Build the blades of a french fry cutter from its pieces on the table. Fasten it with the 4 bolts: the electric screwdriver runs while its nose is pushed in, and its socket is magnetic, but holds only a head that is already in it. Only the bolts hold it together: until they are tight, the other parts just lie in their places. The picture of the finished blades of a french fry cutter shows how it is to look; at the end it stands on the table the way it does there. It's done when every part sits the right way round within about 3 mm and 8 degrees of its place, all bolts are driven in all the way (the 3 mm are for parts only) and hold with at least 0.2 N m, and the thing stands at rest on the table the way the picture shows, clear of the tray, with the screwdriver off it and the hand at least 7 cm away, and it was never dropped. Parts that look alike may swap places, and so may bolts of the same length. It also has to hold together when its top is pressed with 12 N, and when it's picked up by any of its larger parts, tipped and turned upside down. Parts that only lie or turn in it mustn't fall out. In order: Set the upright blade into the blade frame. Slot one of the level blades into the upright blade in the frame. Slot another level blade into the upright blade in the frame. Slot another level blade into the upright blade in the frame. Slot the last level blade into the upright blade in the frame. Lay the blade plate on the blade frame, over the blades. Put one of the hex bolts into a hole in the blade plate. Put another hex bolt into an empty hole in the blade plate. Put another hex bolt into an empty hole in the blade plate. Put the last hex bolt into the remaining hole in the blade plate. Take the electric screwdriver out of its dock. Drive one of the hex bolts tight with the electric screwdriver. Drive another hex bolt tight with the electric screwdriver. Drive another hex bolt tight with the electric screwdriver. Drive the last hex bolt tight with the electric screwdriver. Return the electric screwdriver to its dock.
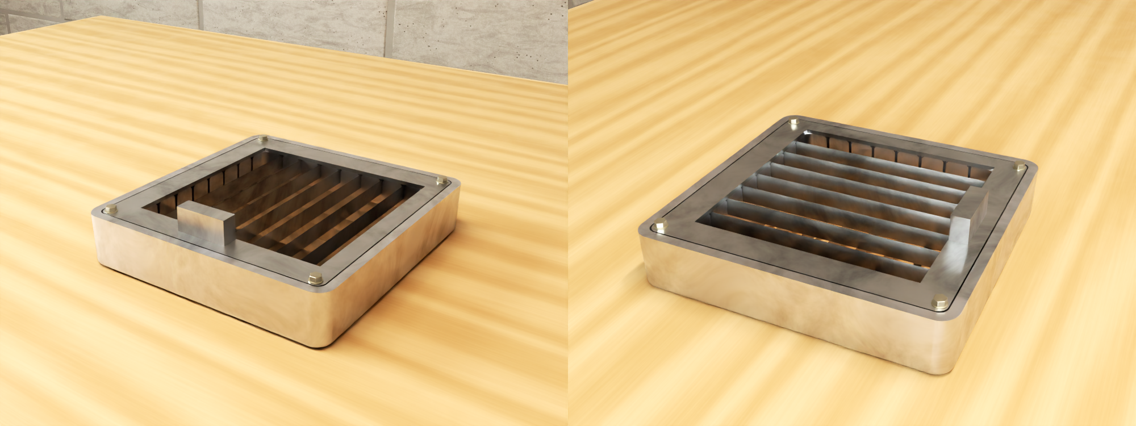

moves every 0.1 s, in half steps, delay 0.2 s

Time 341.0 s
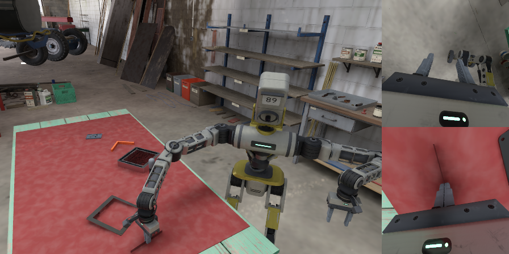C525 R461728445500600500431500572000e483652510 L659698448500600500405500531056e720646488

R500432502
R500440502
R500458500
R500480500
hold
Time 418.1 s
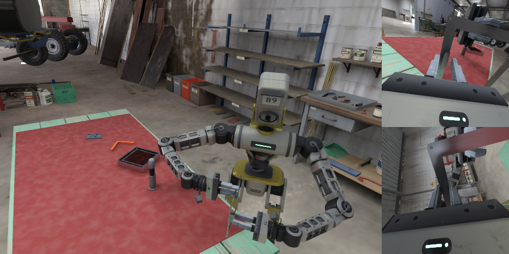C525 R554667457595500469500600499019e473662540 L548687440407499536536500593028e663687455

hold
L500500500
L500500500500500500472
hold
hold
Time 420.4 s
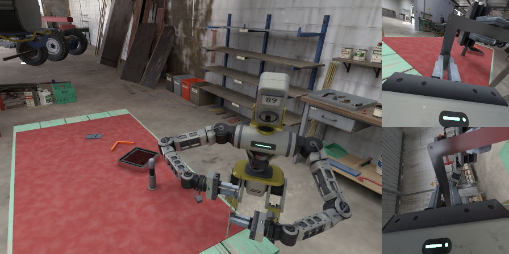C525 R554667457595500469500600499034e473662540 L545687441407499536536500593012e661687455

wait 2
R496502501
R483502505
R467500510
R454498514
R446498518
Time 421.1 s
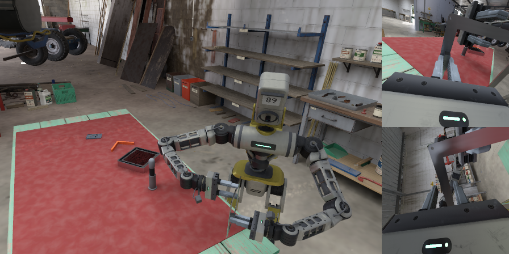C525 R553667457595500469500600500037e473662541 L546687441407499536536501593012e661687455

R452500517
R467500510
R485498505
hold
L500498500
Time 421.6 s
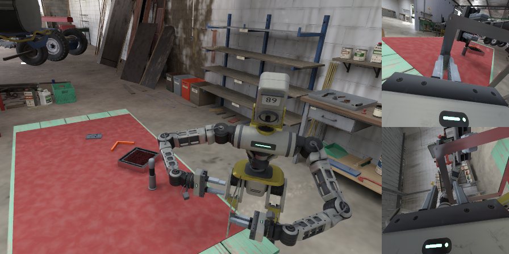C525 R541667461595500469500600500037e472659548 L545687441407499536536501593012e661687455

hold
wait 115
R498502500500500500532 L502498500
R491506497503500506500 L508494497501500492500
R479510496505500515500 L515490491501500482500
R460518493509500527500 L522486486501500471500e527434471
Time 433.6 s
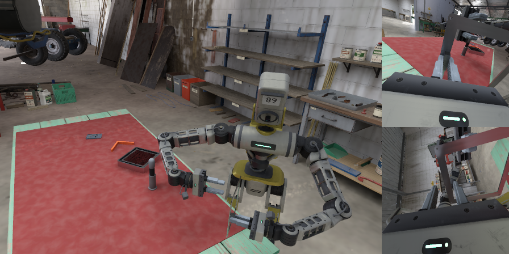C525 R540667461595500469500600499049e472659548 L546687441407499536536501593012e661687455

R441530490513500536500 L528486485502500465500
R425538489514500546500 L531484482501498463500
R414544487516500554500 L533484482499496464500
R412546487519500558500e500472476 L533482482499496464500
R412546487519500558500 L533482482499496462500
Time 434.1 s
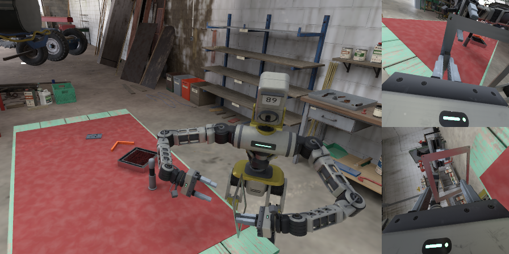C525 R527673459591529470472596509069e471655547 L552684437410524535534492594012e667670448

R410542488519500558500 L533480482499494462500
R409542490519500558500 L533480482499494464500
R407540492519500558500 L533482482500494465500
R405540493519500558500 L533482480498492464500
R405538491519500558500 L533482480498492464500
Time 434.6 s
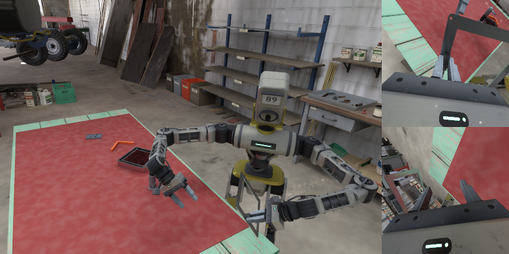C525 R502685456562576480428565523069e472649539 L561679432422555530525484595012e670650445

R407538492518500556500 L533480482498492464500
R417532491515498550500e512484463 L535478481498490464500
R431524490514498542500 L535476481496490464500
R452518492510498531500 L536476483494490467500
R471514495506498519500 L536480483494490467500
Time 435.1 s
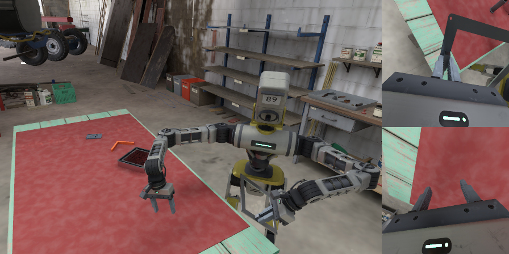C525 R477695454516598495407517531069e474645529 L570675426444580522511481598012e667634445

R487506498502500510500 L535476481494490467500
L537476481494488465500
L539478479492488465500
L541482478492488467500
L548494473492490469500
